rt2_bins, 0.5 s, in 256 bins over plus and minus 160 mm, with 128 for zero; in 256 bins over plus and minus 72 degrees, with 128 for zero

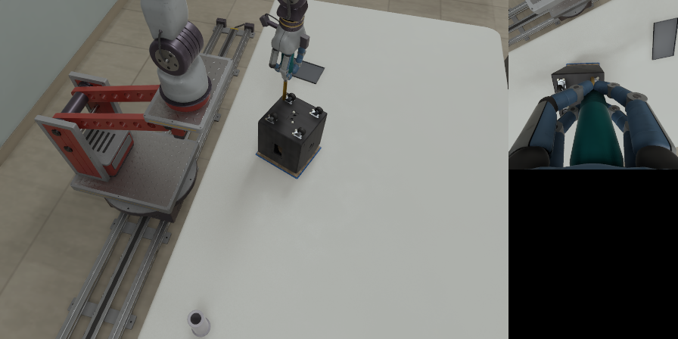R 639 -28 292, -2 4 -100, 36 93 3, 0, tips 19 -7 143, 18 9 144, -18 13 145, -18 -13 145. Base. Camera 760 -811 1001, -14 52 -84, 97 26 0

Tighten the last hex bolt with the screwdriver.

0 129 128 128 128 128 128 255 128 128 128 128 128 128 128 128 128 128 128 128 128 128 128
